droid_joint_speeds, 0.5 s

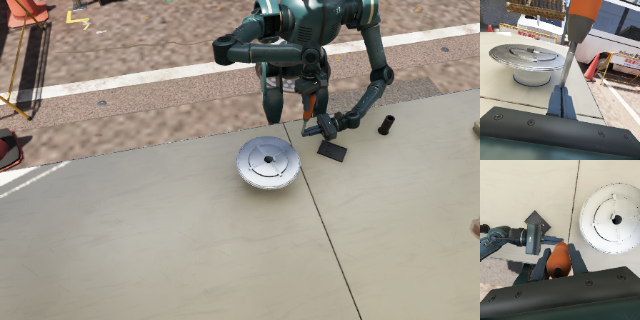R joints 103 44 -87 110 -88 88 -133, 464 -147 1022, 25 8 -97, 34 -94 1, 32. L joints 43 15 -63 78 -60 39 -80, 461 -140 853, 0 -99 -16, -100 0 0, 2. Torso joints 346. Base. Camera 1240 -597 1914, -55 13 -83, 22 97 0

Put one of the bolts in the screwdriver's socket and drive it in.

[0.00, 0.00, 0.00, 0.00, 0.00, 0.00, 0.00, 1.00, 0.00, 0.00, 0.00, 0.00, 0.00, 0.00, 0.00, 0.85, 0.000, 0.000, 0.000, 0.000]
